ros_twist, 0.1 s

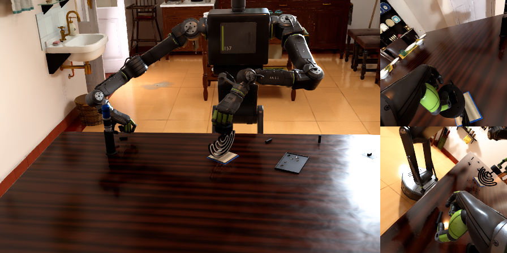R 320 -526 24, -7 -1 -100, -16 99 0, 28, tips 16 17 107, 16 77 107, 6 44 74, -10 40 66, -21 39 60. L 502 -70 151, 0 -19 -98, -84 53 -10, 12, tips 17 -28 107, 18 -66 108, 6 -44 74, -10 -40 66, -22 -40 58. Base. Camera 2046 0 828, -91 -11 -40, -11 99 -4

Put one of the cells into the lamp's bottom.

right_twist: {linear: {x: 0.000, y: 0.000, z: 0.000}, angular: {x: 0.00, y: 0.00, z: 0.00}}
right_gripper: {position: 0.028}
right_thumb: {thumb_x: 0.000, thumb_y: 0.000, thumb_z: 0.000}
right_index: {index_x: 0.000, index_y: 0.000, index_z: 0.000}
right_middle: {middle_x: 0.000, middle_y: 0.000, middle_z: 0.000}
right_ring: {ring_x: 0.000, ring_y: 0.000, ring_z: 0.000}
right_little: {little_x: 0.000, little_y: 0.000, little_z: 0.000}
left_twist: {linear: {x: -0.005, y: 0.000, z: 0.052}, angular: {x: 0.00, y: 0.00, z: 0.00}}
left_gripper: {position: 0.012}
left_thumb: {thumb_x: 0.000, thumb_y: 0.000, thumb_z: 0.000}
left_index: {index_x: 0.000, index_y: 0.000, index_z: 0.000}
left_middle: {middle_x: 0.000, middle_y: 0.000, middle_z: 0.000}
left_ring: {ring_x: 0.000, ring_y: 0.000, ring_z: 0.000}
left_little: {little_x: 0.000, little_y: 0.000, little_z: 0.000}
cmd_vel: {linear: {x: 0.000, y: 0.000}, angular: {z: 0.00}}
